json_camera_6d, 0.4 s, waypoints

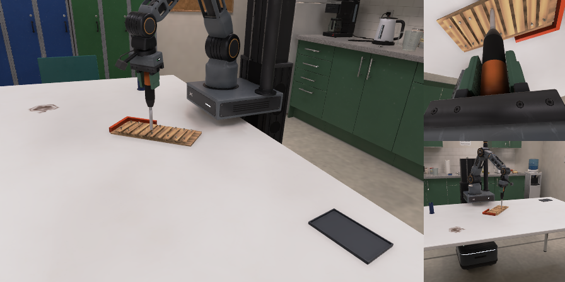R -207 -193 1060, 3 83 55, -90 -22 37, 33. Base. Camera 469, 3 -91 -41
{"arm": {"position": [-0.207, -0.193, 1.060], "rotation": [-0.430, 0.507, -0.747, -0.903, -0.217, 0.371], "gripper": 0.033}, "base": [0.000, 0.000, 0.000]}

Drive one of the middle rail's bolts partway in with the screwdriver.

{"arm": {"position": [-0.207, -0.187, 1.063], "rotation": [-0.454, 0.505, -0.734, -0.890, -0.230, 0.392], "gripper": 0.000}, "base": [0.000, 0.000, 0.000]}
